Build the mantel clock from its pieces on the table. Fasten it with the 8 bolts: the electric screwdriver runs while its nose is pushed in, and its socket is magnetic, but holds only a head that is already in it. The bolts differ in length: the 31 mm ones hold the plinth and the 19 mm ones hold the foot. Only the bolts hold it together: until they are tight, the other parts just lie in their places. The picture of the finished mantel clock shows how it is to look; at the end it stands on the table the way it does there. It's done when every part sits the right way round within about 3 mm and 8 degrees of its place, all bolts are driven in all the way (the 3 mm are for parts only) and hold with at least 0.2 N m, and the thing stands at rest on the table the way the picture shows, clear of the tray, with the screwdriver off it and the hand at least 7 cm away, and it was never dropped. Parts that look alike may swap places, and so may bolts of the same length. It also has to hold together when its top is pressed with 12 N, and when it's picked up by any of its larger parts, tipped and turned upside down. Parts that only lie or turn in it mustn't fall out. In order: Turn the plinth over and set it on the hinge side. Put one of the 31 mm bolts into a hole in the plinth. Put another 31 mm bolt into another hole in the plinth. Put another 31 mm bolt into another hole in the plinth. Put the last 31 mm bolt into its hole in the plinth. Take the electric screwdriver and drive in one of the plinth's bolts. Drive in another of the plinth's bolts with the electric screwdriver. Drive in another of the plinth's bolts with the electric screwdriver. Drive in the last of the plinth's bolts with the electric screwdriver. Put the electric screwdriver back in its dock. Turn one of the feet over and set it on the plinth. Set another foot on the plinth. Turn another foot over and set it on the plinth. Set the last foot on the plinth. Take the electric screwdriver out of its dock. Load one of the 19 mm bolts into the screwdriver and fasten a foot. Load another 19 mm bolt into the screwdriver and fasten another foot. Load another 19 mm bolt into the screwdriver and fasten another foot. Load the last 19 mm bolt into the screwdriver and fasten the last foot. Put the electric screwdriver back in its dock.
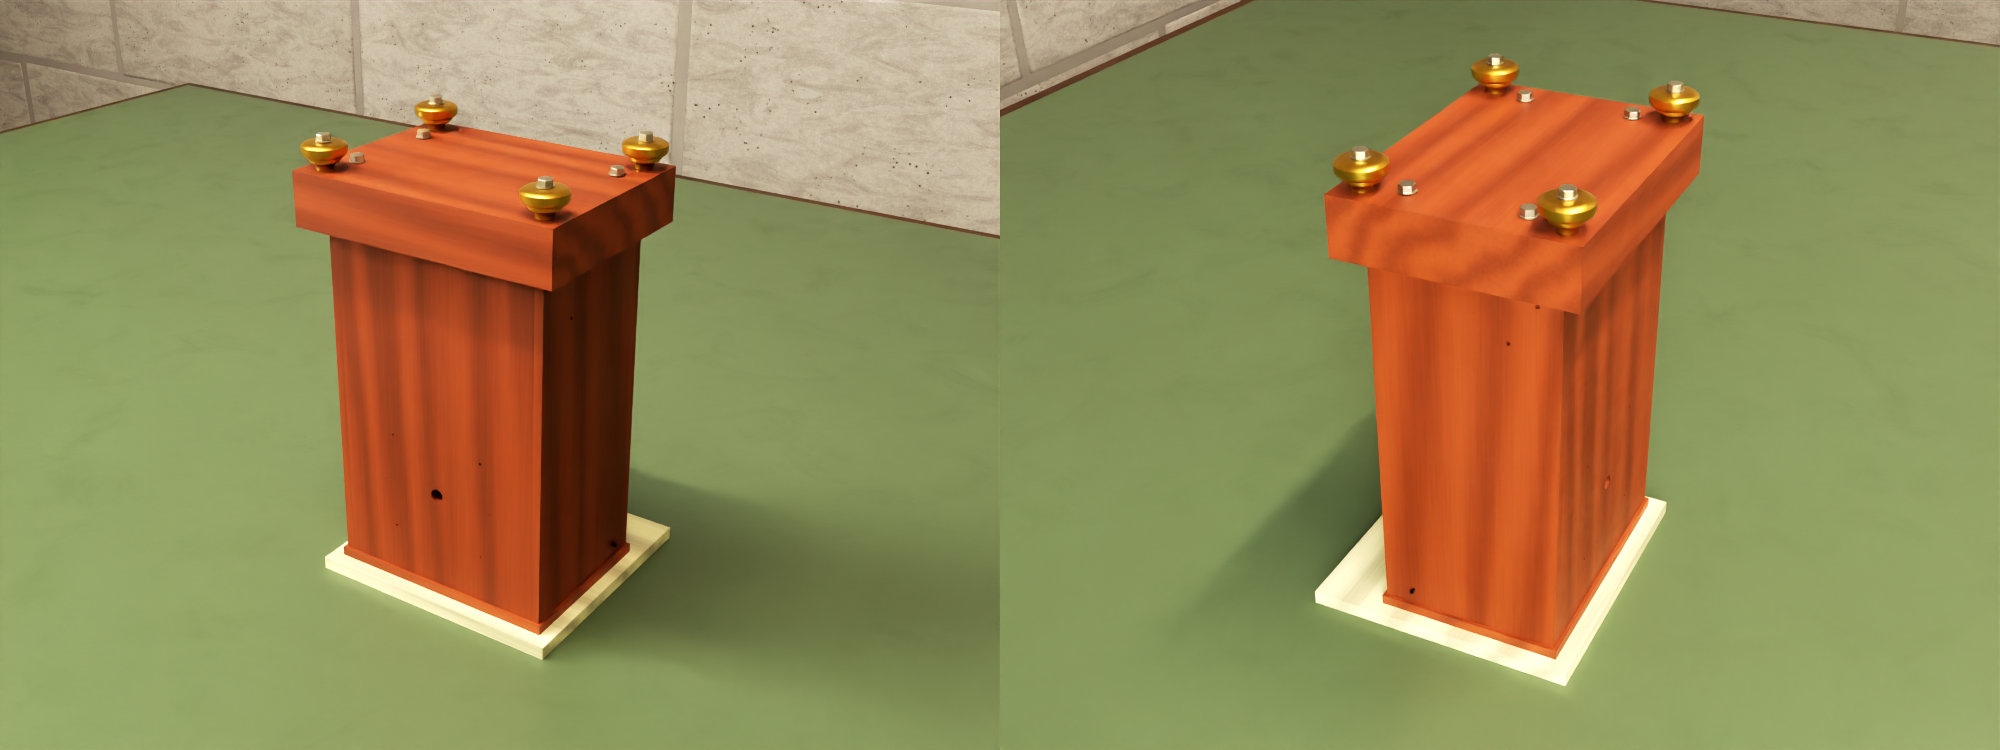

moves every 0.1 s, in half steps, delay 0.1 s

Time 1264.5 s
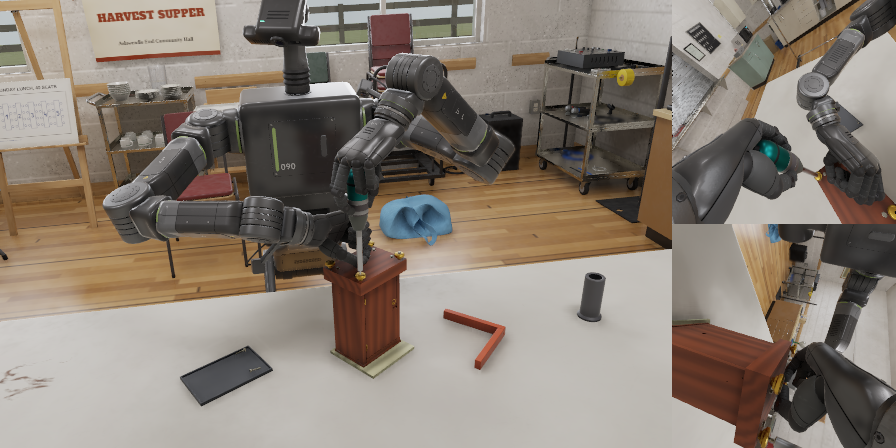C524 R511618466582550474530501595000t517537606i518557608m506544574r490540566l479539559e398596489 L506583451497600497580504560027t516473624i524431625m506430625r489458556l478458551e572582509

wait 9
L498494504
L498492504
L498490504
hold
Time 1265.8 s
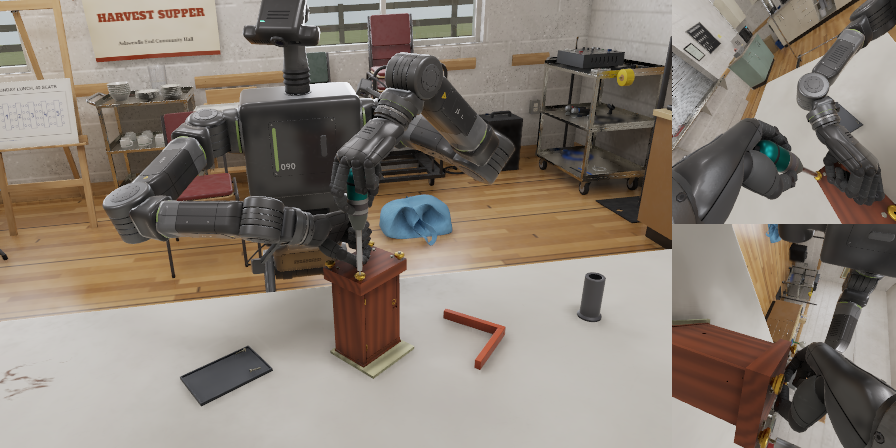C524 R511618466582550474530501595000t517537606i518557608m506544574r490540566l479539559e398596489 L506583451497600497580504560027t516473624i524431625m506430625r489458556l478458551e572582509

L499494502
L498496499
L500498500
hold
